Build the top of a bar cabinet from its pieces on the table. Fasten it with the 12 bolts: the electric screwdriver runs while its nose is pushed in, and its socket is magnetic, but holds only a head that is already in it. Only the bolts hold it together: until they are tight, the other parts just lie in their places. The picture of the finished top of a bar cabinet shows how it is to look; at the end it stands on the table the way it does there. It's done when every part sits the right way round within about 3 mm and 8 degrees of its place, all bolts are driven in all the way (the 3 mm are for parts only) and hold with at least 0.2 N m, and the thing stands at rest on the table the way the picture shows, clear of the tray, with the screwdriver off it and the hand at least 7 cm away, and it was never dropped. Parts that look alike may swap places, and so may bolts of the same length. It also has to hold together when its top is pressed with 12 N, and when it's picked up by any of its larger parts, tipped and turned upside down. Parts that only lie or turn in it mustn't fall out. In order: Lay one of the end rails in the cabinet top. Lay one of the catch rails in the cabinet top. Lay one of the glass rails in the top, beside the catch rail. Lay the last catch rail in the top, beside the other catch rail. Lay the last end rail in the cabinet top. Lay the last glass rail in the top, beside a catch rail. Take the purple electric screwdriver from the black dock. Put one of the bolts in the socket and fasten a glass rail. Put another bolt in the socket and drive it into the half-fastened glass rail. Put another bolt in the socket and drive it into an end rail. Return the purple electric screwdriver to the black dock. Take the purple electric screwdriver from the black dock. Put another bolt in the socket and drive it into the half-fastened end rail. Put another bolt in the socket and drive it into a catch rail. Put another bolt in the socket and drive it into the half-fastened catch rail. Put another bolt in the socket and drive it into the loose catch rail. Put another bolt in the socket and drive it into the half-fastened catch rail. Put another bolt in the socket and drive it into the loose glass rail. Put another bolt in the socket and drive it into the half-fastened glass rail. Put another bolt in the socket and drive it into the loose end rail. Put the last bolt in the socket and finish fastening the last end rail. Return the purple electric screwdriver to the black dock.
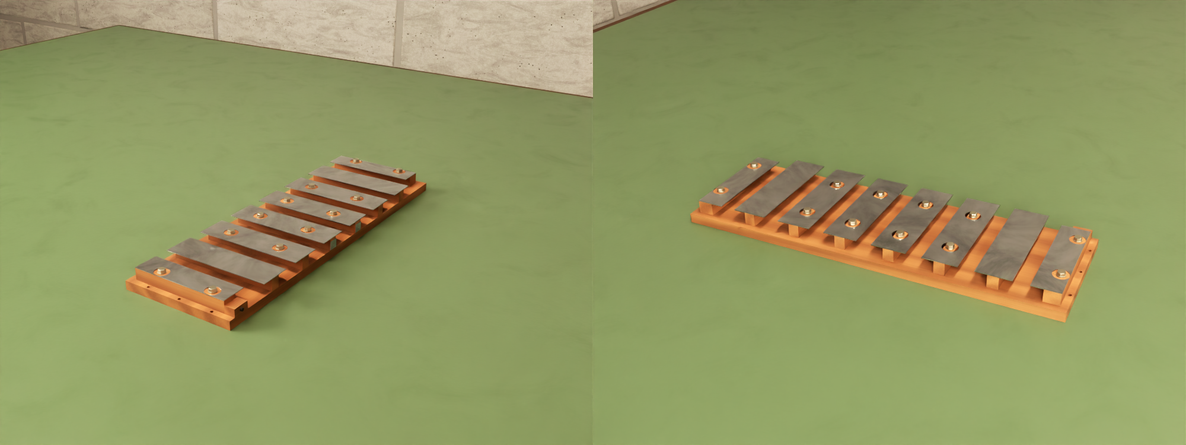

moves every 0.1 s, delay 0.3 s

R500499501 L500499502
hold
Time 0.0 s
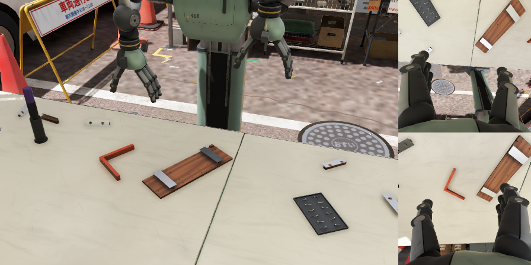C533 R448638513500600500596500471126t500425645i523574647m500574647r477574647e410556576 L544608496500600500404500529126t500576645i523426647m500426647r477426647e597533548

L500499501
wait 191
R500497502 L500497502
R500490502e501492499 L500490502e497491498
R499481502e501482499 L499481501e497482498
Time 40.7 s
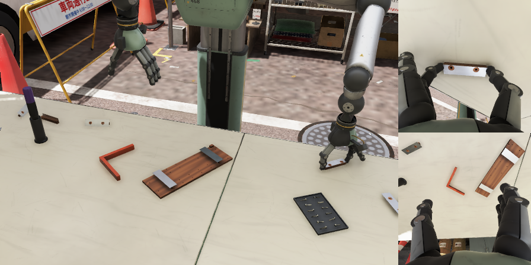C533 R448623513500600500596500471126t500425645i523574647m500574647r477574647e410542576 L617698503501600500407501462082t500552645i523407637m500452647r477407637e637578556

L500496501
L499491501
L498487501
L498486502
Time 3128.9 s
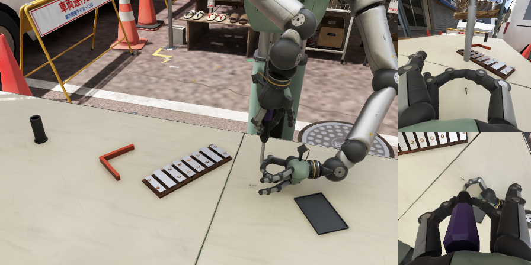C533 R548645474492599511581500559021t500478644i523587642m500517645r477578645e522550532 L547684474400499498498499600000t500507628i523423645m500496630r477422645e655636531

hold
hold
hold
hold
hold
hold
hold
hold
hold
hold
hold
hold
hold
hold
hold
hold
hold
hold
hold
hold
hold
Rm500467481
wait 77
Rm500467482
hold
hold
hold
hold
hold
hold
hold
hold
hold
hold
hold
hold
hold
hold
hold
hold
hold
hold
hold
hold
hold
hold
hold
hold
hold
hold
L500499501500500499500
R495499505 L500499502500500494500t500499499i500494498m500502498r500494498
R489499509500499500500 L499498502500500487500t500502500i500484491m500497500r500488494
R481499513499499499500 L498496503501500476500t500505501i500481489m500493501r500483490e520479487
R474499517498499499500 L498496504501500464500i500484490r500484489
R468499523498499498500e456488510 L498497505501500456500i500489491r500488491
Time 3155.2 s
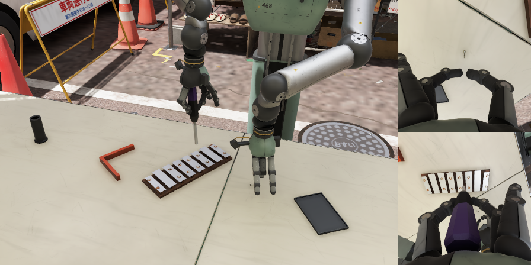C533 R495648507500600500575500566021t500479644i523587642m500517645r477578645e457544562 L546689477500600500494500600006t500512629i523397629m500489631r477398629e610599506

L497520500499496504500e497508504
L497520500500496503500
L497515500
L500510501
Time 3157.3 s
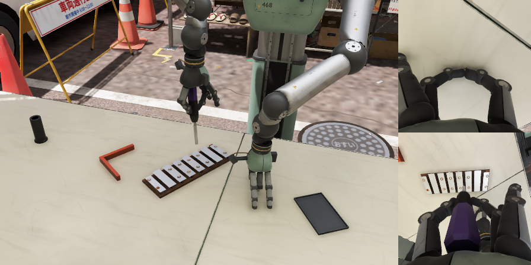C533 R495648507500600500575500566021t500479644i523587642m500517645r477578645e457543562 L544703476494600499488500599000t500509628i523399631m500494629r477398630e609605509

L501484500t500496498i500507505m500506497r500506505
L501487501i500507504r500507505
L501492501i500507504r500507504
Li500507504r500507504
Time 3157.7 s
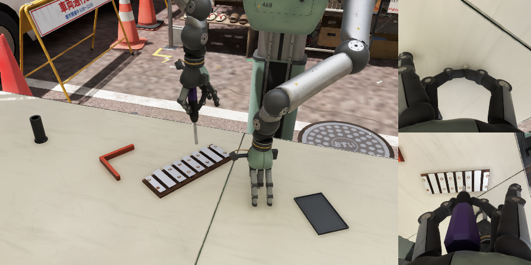C533 R495648507500600500575500566021t500479644i523587642m500517645r477578645e457543562 L544698476494600499488500599000t500508628i523406636m500494630r477405635e611603508

Li500507504r500507504
Li500507504r500507504
Lr500506503
Li500504502r500504502
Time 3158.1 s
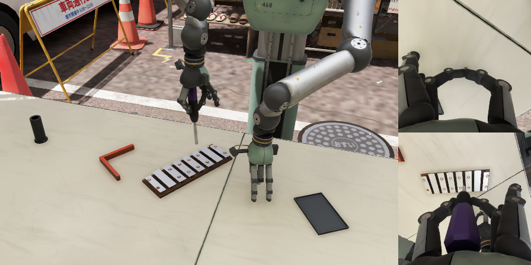C533 R495648507500600500575500566021t500479644i523587642m500517645r477578645e457543562 L544696476494600499488500599000t500508628i523414641m500494630r477413640e611603507

Lt500498499i500500499m500504498r500501500
Li500496498r500497498
Li500494497r500495497
Li500494497r500494497
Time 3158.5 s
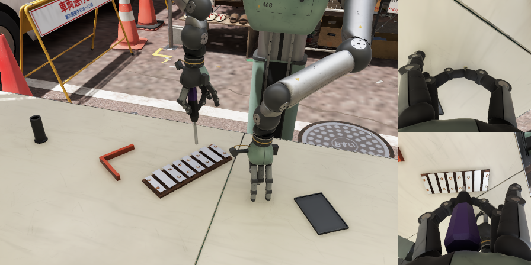C533 R495648507500600500575500566021t500479644i523587642m500517645r477578645e457543562 L544696476494600499488500599000t500508628i523421645m500495630r477420644e611603507

Li500496498
Li500497498r500497499
Lr500498499
hold
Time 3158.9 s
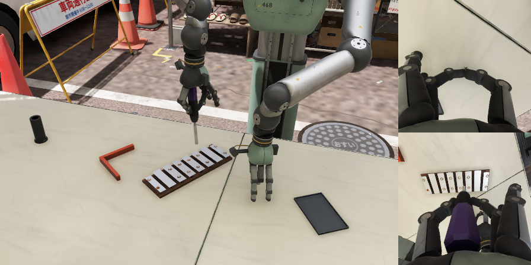C533 R495648507500600500575500566021t500479644i523587642m500517645r477578645e457543562 L544696476494600499488500599000t500508628i523415641m500495630r477414641e611603507

Li500499499
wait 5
Lt500498499
hold
hold
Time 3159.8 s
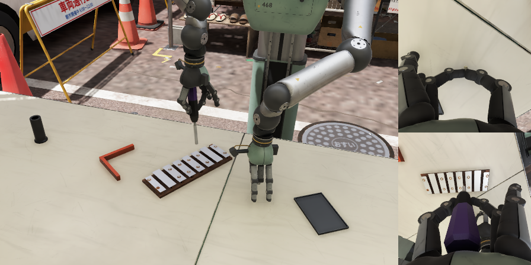C533 R495648507500600500575500566021t500479644i523587642m500517645r477578645e457543562 L544696476494600499488500599000t500508628i523413640m500495630r477412640e611603507

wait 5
Li500500501r500501500
Lt500498499i500501501
Lr500501501
Li500502501
Lr500501501
hold
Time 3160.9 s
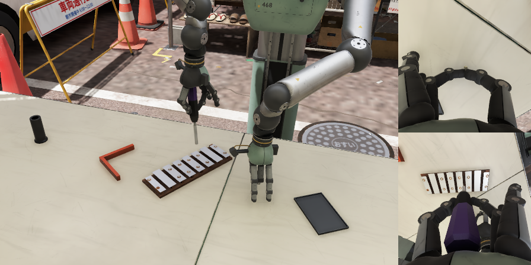C533 R495648507500600500575500566021t500479644i523587642m500517645r477578645e457543562 L544696476494600499488500599000t500508628i523413640m500495630r477413640e611603507

hold
Lr500501500
hold
hold
hold
Li500501501
hold
hold
hold
hold
Li500500499
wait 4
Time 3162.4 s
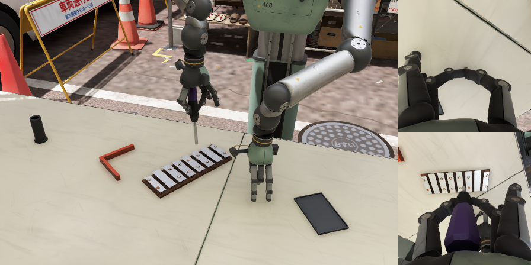C533 R495648507500600500575500566021t500479644i523587642m500517645r477578645e457543562 L544696476494600499488500599000t500508628i523415642m500495630r477415641e611603507

R502498500 L502498501500500501500i500500501
R505497498501499500500 L502494501500500503500
R511496494501498501500 L503489501500500509500
R518495490501496502500 L504486500500501519500i500501500
R524495487501495502500 L506486500500502530500m500504498
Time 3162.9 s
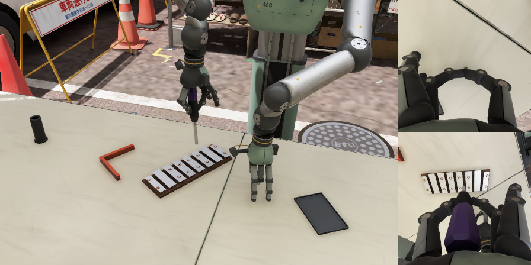C533 R495648507500600500575500566021t500479644i523587642m500517645r477578645e457543562 L544695476493600499488500599000t500508628i523414641m500495630r477415641e612603507

R528495484502494501500 L507487500500503540500e590535518
R528494483502494501500 L508489499499503547500
R526493483502494502500 L507491497498502550500
R524493483502494502500 L506492496497502551500
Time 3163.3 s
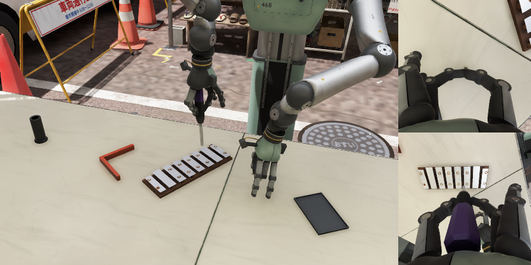C533 R503647502498600502571500571021t500479644i523587642m500517645r477578645e467543553 L544690476460592499490497599000t500508628i523416642m500495630r477415641e644612509

R524493483502493501500 L505494497496501549500
R525492482502493501500e537497481 L505496498496500544500t500497499
R526492483502493502500 L503498499497500533500i500502501m500505497r500502501
R528493483502493502500 L502499500498500522500i500504502r500504502
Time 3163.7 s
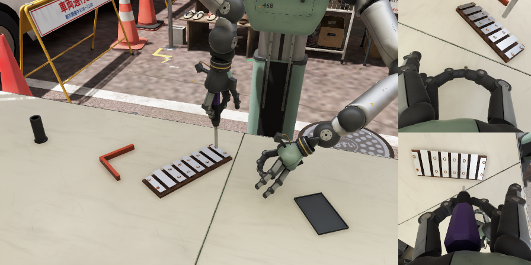C533 R515645494495600505564499577021t500479644i523587642m500517645r477578645e480542544 L545685475410543499497496600000t500508628i523415641m500495630r477415641e663628526

R528494483502493501500 L500498501499500512500i500505503r500505503
R529495483502494501500 Lt500497498i500505502r500505503
R529497483501496501500 Li500503502
R529499482501497500500 Li500502501
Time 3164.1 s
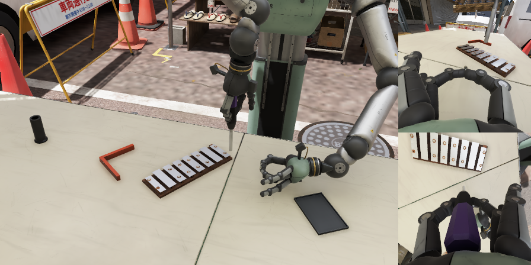C533 R525642487492599508556498583021t500479644i523587642m500517645r477578645e493541539 L547684474400503499499500600000t500507628i523417642m500495630r477416642e657634530

R526501482500498500500 Lr500502501
R523503485
R518505490 Lr500501500
R512505493 Li500501500
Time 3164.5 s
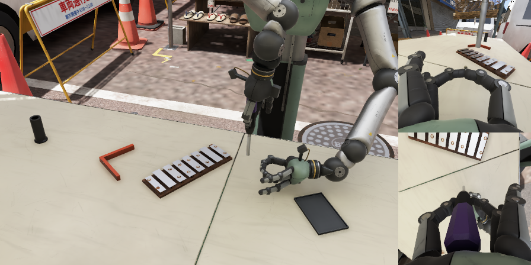C533 R540642477491599511550495587021t500479644i523587642m500517645r477578645e516546533 L547683474400499498498500600000t500507628i523421645m500495630r477421645e655635531

R506504497
R501503500
R499501502
hold
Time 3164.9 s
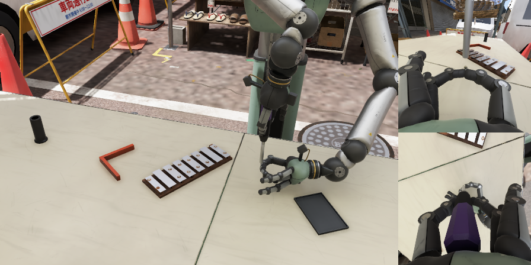C533 R548644472490599510550496587021t500479644i523587642m500517645r477578645e525551532 L547684474400500498498500600000t500507628i523422645m500495630r477423645e655635531

hold
hold
hold
hold
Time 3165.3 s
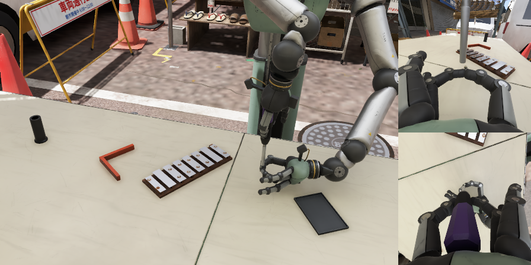C533 R548645472490599510550496587021t500479644i523587642m500517645r477578645e525551532 L547684474400500498498500600000t500507628i523423645m500495630r477423645e655635531

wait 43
R499499502
R498500503501500500500
R497501504501501500500
R496501504
R496501504500501499500
R497501505501501499500
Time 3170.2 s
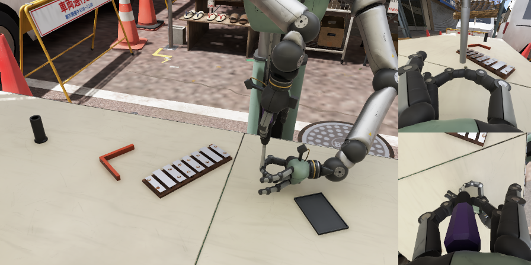C533 R547646472490599511550495587021t500479644i523587642m500517645r477578645e525552532 L547684474400500498498500600000t500507628i523423645m500495630r477423645e655635531

hold
hold
hold
hold
